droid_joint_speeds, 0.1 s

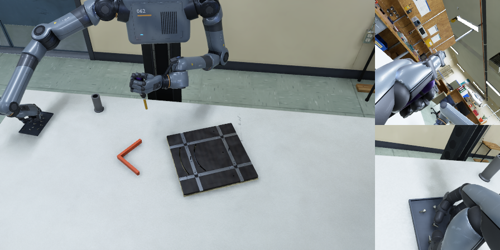R joints 17 73 -34 59 97 -102 -138, 319 -619 19, -16 -16 -97, -55 83 -4, 2, tips 18 33 108, 25 60 109, 6 44 75, -13 40 67. L joints -6 17 -37 132 77 -32 36, 370 -128 287, -33 -93 17, -94 32 -8, 0, tips 68 -95 79, 25 -48 85, 6 -41 77, -13 -42 76. Torso joints 656. Base. Camera 1411 43 1087, -69 5 -73, 7 100 0

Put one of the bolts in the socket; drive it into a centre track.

[-0.09, 0.05, 0.03, 0.15, 0.05, 0.04, 0.08, 0.98, 0.000, 0.000, 0.000, 0.000, 0.000, 0.000, 0.000, 0.000, 0.000, 0.000, 0.000, 0.000, 0.00, 0.00, 0.00, 0.00, 0.00, 0.00, 0.00, 1.00, 0.000, 0.000, 0.000, 0.000, 0.000, 0.000, 0.000, 0.000, 0.000, 0.000, 0.000, 0.000, 0.000, 0.000, 0.000, 0.00]
